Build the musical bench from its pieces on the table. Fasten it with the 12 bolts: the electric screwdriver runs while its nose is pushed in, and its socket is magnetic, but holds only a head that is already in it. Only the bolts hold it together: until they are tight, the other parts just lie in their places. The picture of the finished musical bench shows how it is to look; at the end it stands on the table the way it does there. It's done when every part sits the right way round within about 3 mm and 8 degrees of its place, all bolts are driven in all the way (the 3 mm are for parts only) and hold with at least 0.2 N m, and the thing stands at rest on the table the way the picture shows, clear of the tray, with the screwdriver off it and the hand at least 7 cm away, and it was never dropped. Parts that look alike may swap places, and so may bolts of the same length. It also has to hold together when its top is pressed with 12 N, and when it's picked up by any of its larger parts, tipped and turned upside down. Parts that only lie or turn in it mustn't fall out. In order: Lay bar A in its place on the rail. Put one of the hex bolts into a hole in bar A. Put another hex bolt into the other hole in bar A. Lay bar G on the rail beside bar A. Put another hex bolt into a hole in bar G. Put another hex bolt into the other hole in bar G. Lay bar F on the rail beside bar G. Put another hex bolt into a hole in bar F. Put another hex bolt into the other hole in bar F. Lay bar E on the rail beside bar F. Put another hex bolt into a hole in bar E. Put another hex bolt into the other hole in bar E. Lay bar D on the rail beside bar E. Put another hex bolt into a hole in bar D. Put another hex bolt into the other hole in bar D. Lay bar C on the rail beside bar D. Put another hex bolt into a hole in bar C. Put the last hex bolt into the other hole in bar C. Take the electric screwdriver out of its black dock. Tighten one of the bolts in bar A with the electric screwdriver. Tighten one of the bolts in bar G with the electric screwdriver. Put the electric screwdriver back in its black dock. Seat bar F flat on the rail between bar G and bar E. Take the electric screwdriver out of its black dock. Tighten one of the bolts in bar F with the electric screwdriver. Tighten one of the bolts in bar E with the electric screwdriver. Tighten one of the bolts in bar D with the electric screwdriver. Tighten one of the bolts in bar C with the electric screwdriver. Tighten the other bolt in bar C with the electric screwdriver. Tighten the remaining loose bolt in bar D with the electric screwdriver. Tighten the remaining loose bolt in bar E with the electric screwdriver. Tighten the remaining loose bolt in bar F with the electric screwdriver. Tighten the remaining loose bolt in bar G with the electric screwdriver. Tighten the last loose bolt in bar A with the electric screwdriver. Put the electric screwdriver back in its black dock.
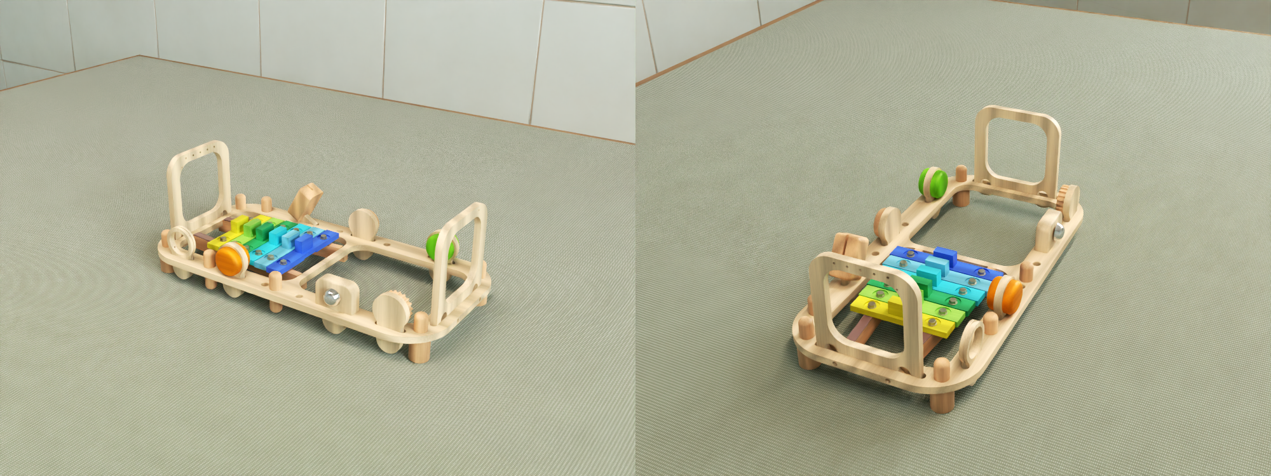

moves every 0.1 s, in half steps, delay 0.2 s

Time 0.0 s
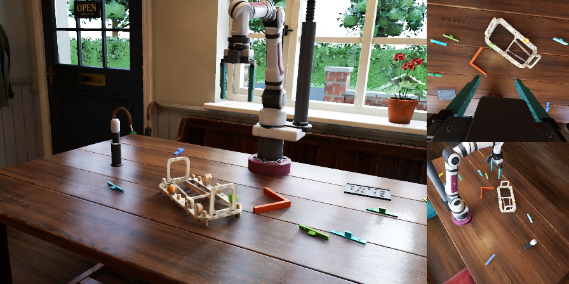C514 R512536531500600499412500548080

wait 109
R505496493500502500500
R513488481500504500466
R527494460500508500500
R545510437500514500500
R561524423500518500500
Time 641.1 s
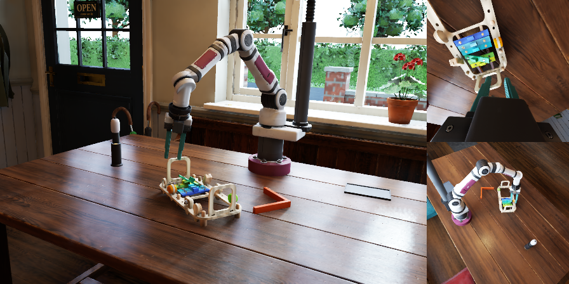C514 R466587538485597521403490479030

R547516479513466493500
R544516484513470493500
R538516487511474494500
R526516489507482495500
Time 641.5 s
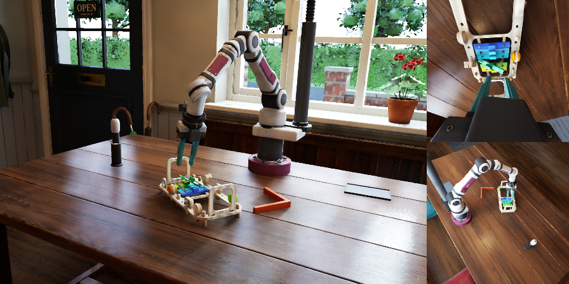C514 R476590534483595527410497456030

R513520493
R504516497
R500508500500500500500
hold
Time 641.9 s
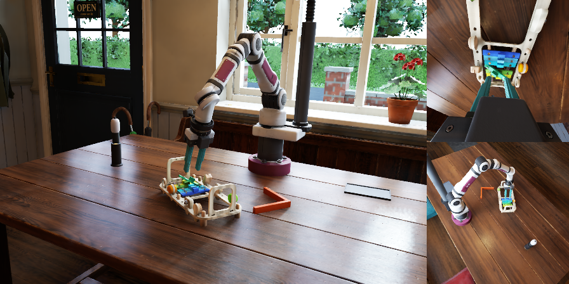C514 R479594532483594529414500449030

hold
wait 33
R502500502497502505493
R503502504492506512500
R503506507488510521500
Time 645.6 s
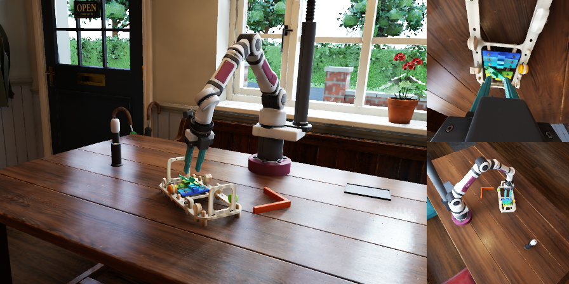C514 R479594532483594529414500449030

R504508511484514525500
R505510513483514528500
R504510511484514525500
R504508511484514525500
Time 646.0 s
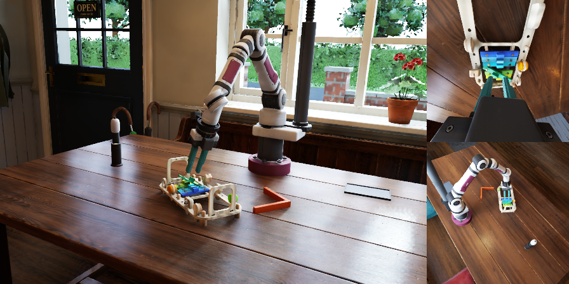C514 R480595534472593523412485456023

R502506512486514523500
R504506509488512521500
R503506507489510518500
R503504507490508514500
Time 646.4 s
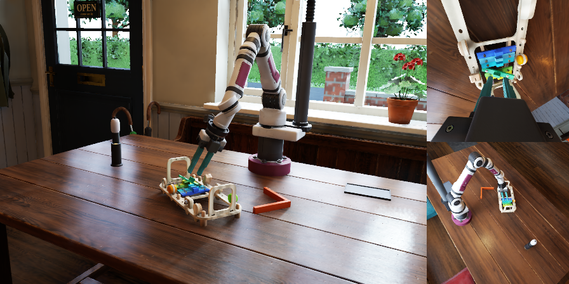C514 R481597537457589516412464468023

R501502506494506509500
R498500502495504507500
hold
R500500500500500500500
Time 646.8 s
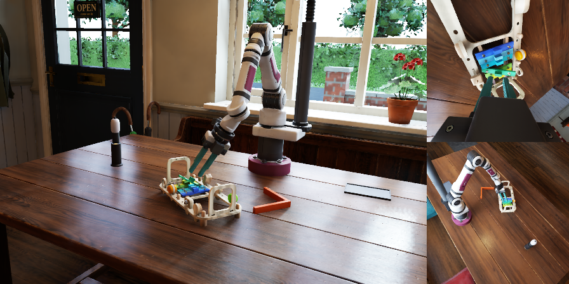C514 R481598538449585513415452476023

hold
hold
hold
hold
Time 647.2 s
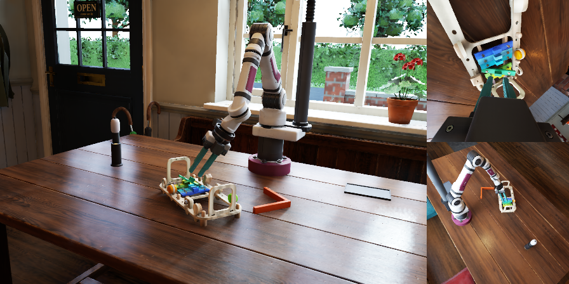C514 R481598538448585513416452477023

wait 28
R500502500
R498506498
R495512497500500502500
R493514497
R493514497
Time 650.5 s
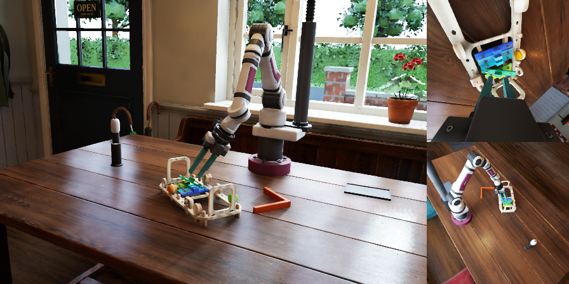C514 R481599538448584513416451477023

R493514497
R493512495
hold
R498502500
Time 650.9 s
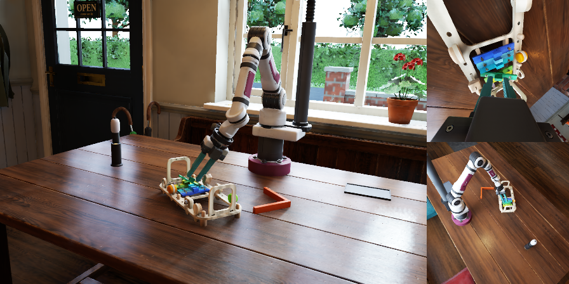C514 R480602537448584513416451477023

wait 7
R500500500500500500489
hold
hold
hold
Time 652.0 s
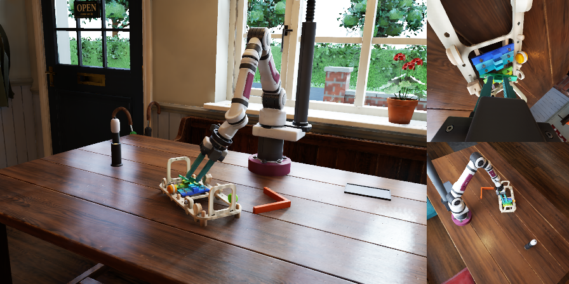C514 R479603537447584513416451477023

hold
hold
hold
R500500500500500500490
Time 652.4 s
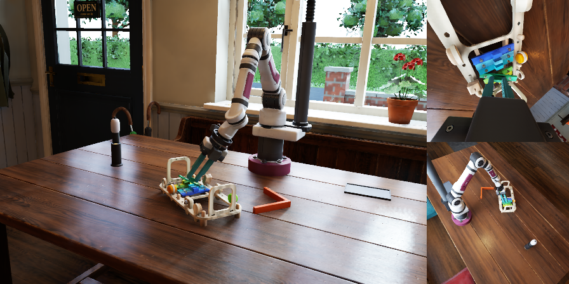C514 R479603537447584513416451477017

hold
hold
hold
hold
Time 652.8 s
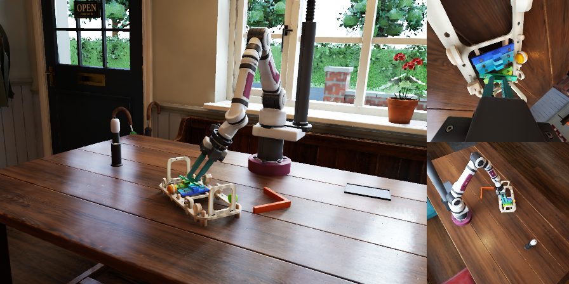C514 R479603537447584513416451477017

hold
hold
hold
hold
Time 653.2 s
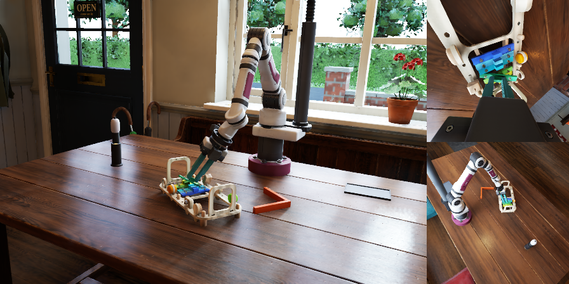C514 R479603537447584513416451477017

hold
hold
hold
hold
hold
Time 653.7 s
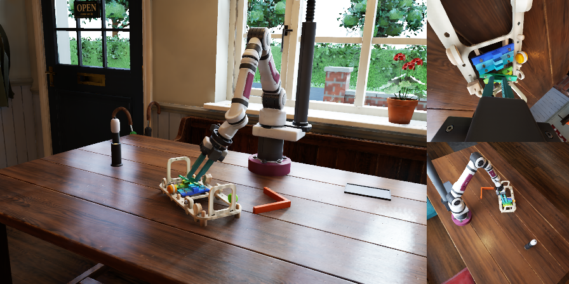C514 R479603537447584513416451477017

hold
hold
hold
hold
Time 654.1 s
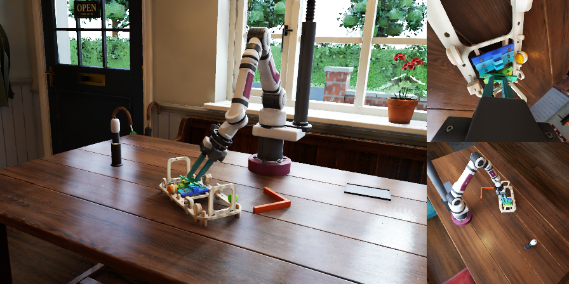C514 R479603537447584513416451477017

hold
hold
hold
hold
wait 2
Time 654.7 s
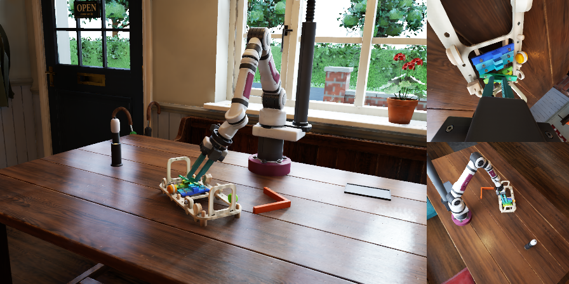C514 R479603537447584513416451477017

hold
hold
hold
hold
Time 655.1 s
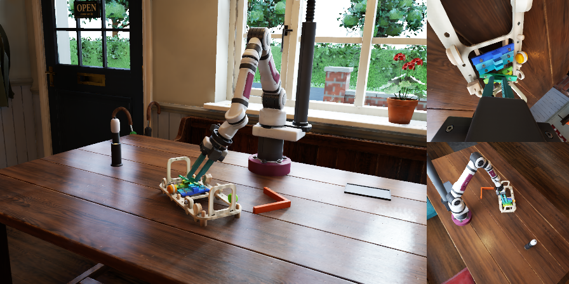C514 R479603537447584513416451477017

hold
hold
hold
hold
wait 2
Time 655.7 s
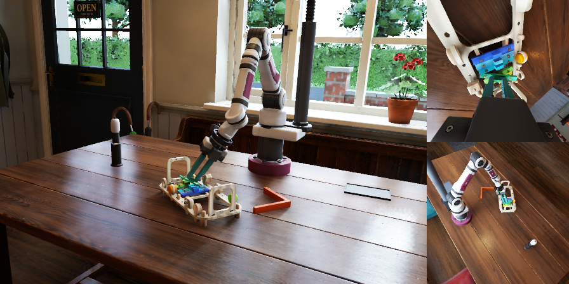C514 R479603537447584513416451477017

hold
hold
hold
hold
hold
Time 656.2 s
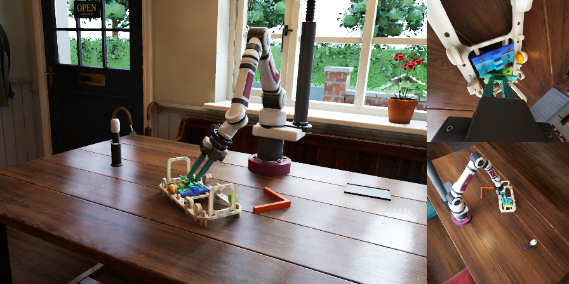C514 R479603537447584513416451477017

hold
hold
R502498502498502500500
R504494501
R504492501
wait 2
